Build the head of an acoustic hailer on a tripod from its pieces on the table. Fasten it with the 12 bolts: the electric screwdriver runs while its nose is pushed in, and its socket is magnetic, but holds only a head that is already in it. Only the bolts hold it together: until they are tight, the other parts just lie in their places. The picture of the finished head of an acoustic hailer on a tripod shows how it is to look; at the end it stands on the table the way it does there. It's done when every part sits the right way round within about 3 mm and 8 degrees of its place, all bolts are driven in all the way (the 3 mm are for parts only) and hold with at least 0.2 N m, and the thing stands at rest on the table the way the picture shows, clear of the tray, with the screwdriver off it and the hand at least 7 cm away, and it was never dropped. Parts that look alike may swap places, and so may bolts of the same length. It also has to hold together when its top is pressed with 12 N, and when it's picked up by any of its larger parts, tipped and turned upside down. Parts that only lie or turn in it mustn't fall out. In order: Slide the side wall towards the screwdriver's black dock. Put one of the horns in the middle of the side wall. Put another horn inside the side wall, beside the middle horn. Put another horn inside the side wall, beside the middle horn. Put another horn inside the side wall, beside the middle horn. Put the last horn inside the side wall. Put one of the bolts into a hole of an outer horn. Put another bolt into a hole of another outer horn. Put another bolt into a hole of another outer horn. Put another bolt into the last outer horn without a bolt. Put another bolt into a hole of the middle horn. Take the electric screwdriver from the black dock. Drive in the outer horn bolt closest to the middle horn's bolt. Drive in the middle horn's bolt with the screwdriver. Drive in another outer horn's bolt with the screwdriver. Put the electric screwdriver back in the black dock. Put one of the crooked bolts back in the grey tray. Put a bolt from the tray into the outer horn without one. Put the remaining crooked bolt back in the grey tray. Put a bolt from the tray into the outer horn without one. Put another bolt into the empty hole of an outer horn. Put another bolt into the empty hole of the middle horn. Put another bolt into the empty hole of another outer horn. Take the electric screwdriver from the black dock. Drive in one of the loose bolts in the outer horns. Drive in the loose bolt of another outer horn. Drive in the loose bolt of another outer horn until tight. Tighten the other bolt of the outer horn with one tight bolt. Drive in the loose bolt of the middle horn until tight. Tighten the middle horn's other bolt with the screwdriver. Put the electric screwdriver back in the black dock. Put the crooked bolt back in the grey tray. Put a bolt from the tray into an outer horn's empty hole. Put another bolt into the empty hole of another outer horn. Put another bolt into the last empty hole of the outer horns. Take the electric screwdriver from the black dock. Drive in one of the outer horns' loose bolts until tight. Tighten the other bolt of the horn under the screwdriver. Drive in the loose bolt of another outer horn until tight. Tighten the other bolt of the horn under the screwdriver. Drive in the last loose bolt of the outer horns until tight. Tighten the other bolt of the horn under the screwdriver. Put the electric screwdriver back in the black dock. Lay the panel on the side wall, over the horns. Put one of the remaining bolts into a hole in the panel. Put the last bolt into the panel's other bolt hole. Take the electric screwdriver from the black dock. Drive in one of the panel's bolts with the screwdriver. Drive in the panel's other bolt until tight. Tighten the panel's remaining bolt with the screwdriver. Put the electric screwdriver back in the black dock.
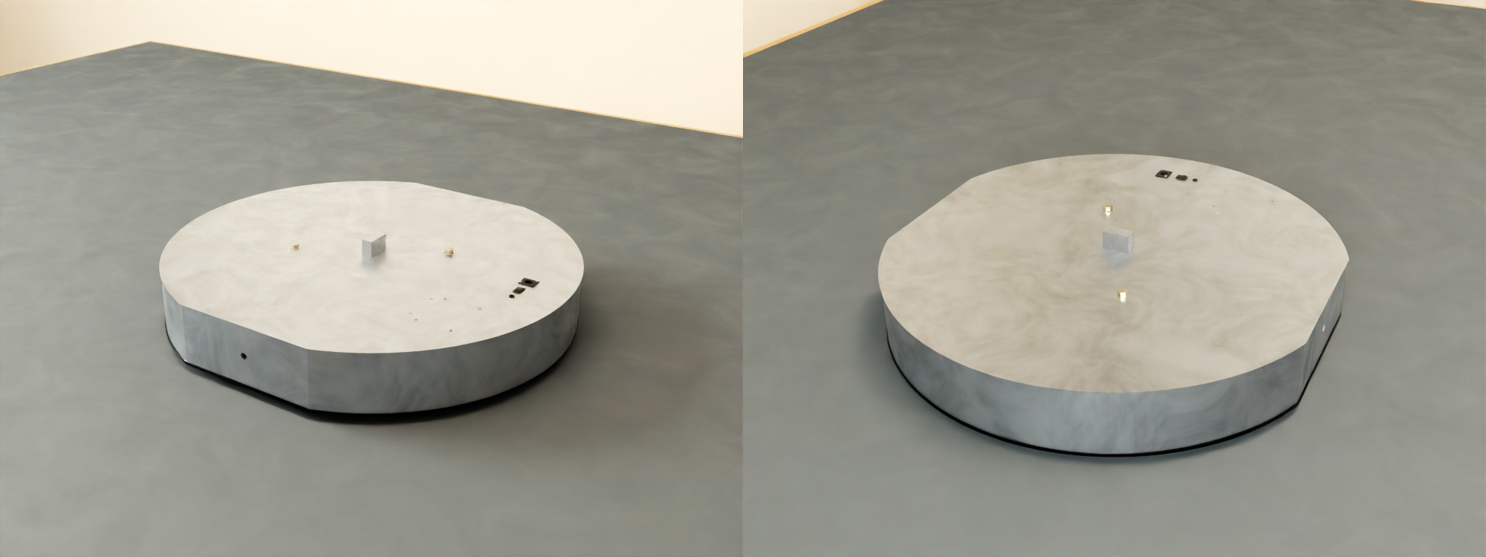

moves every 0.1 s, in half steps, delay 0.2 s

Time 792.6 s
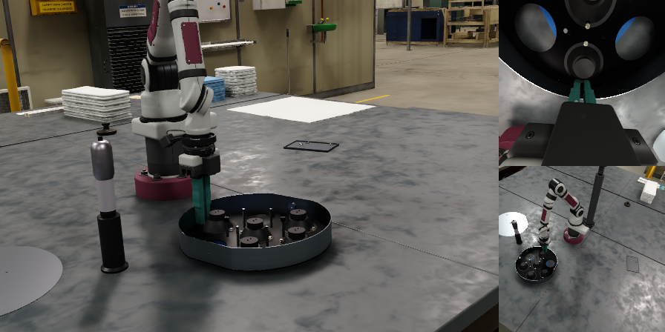C516 R470605527498600499437498422006

hold
hold
hold
hold
hold
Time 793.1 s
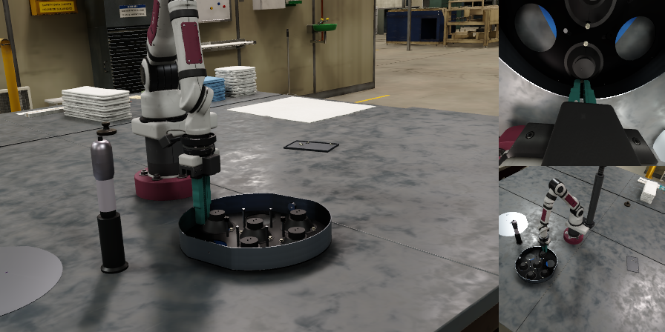C516 R470605527498600499437498422006

R500500500
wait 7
R500500500500500500506
hold
hold
hold
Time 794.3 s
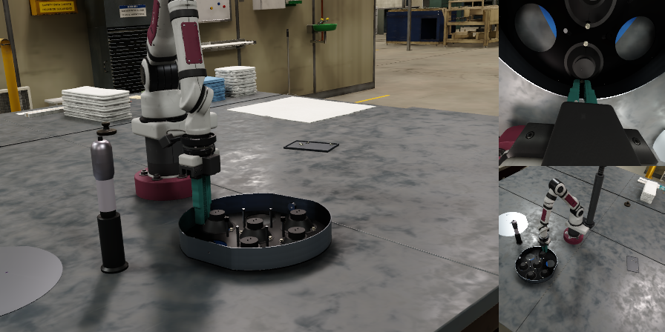C516 R470605527498600499437498422012

hold
hold
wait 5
R502492498
R504476498
R506464496
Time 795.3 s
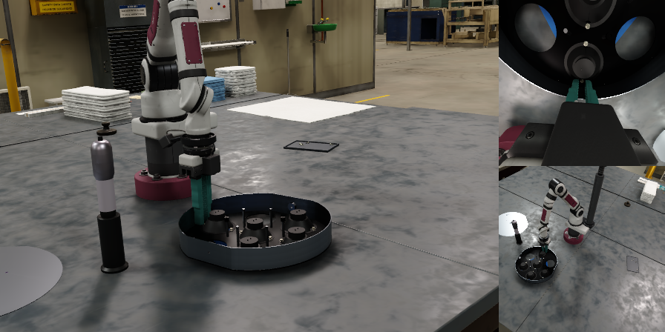C516 R470605527498600499437498422012

R506466496
R504476496
R502488498
hold
hold
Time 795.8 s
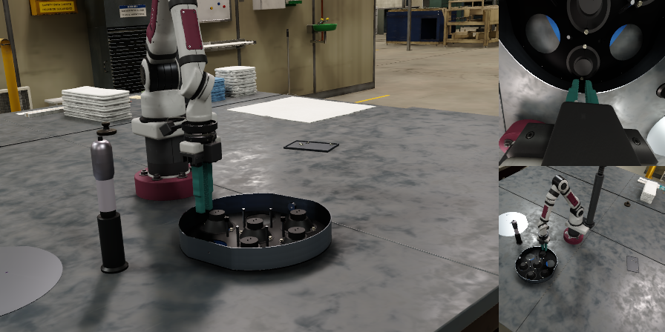C516 R471597526498600499437498422012

hold
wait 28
R498504502506500504500
R496514502517500513500
R496520502523500519503
R496520504523500519500
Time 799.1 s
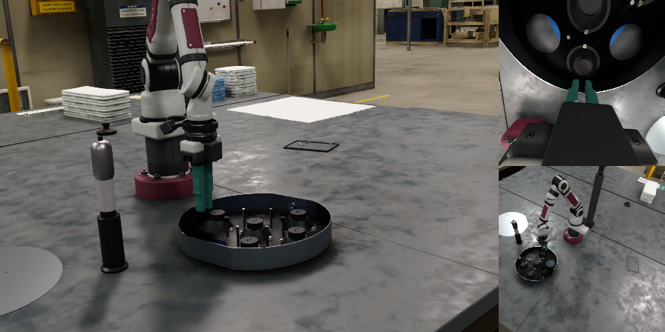C516 R471598526494600504437500422012

R496514504517500513496
hold
R500502500502500502500
hold
hold
